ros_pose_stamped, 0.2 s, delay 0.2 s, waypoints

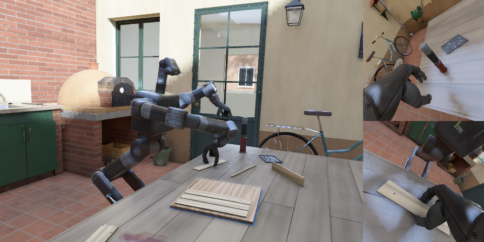R 451 -120 775, 0 0 -100, -95 32 0, 42, tips 15 18 124, 24 75 125, 6 76 125, -10 40 66, -21 39 60. L 397 254 953, -1 0 -100, -87 -50 1, 39, tips 15 -20 124, 24 -74 126, 6 -74 126, -10 -40 66, -21 -39 60. Base. Camera 925 -1468 1198, -43 89 -14, 90 44 3
right_pose: {position: {x: 0.4514, y: -0.1201, z: 0.7745}, orientation: {x: 0.584, y: -0.812, z: -0.001, w: 0.000}}
right_gripper: {position: 0.0421}
right_thumb: {thumb_x: 0.0154, thumb_y: 0.0183, thumb_z: 0.1242}
right_index: {index_x: 0.0235, index_y: 0.0753, index_z: 0.1253}
right_middle: {middle_x: 0.0061, middle_y: 0.0756, middle_z: 0.1248}
right_ring: {ring_x: -0.0101, ring_y: 0.0401, ring_z: 0.0661}
right_little: {little_x: -0.0210, little_y: 0.0392, little_z: 0.0597}
left_pose: {position: {x: 0.3971, y: 0.2539, z: 0.9533}, orientation: {x: 0.865, y: -0.501, z: -0.004, w: 0.002}}
left_gripper: {position: 0.0394}
left_thumb: {thumb_x: 0.0152, thumb_y: -0.0197, thumb_z: 0.1244}
left_index: {index_x: 0.0238, index_y: -0.0741, index_z: 0.1257}
left_middle: {middle_x: 0.0065, middle_y: -0.0740, middle_z: 0.1255}
left_ring: {ring_x: -0.0096, ring_y: -0.0404, ring_z: 0.0659}
left_little: {little_x: -0.0215, little_y: -0.0392, little_z: 0.0596}
base: {forward: 0.0000, left: 0.0000, turn_left: 0.000}

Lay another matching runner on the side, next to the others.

right_pose: {position: {x: 0.4514, y: -0.1201, z: 0.7765}, orientation: {x: 0.579, y: -0.816, z: 0.003, w: 0.001}}
right_gripper: {position: 0.0398}
right_thumb: {thumb_x: 0.0154, thumb_y: 0.0160, thumb_z: 0.1242}
right_index: {index_x: 0.0236, index_y: 0.0734, index_z: 0.1253}
right_middle: {middle_x: 0.0061, middle_y: 0.0690, middle_z: 0.1249}
right_ring: {ring_x: -0.0101, ring_y: 0.0401, ring_z: 0.0665}
right_little: {little_x: -0.0209, little_y: 0.0392, little_z: 0.0602}
left_pose: {position: {x: 0.3975, y: 0.2536, z: 0.9535}, orientation: {x: 0.865, y: -0.501, z: -0.004, w: 0.001}}
left_gripper: {position: 0.0403}
left_thumb: {thumb_x: 0.0149, thumb_y: -0.0190, thumb_z: 0.1248}
left_index: {index_x: 0.0238, index_y: -0.0743, index_z: 0.1257}
left_middle: {middle_x: 0.0064, middle_y: -0.0737, middle_z: 0.1246}
left_ring: {ring_x: -0.0096, ring_y: -0.0399, ring_z: 0.0666}
left_little: {little_x: -0.0216, little_y: -0.0397, little_z: 0.0590}
base: {forward: 0.0000, left: 0.0003, turn_left: 0.000}
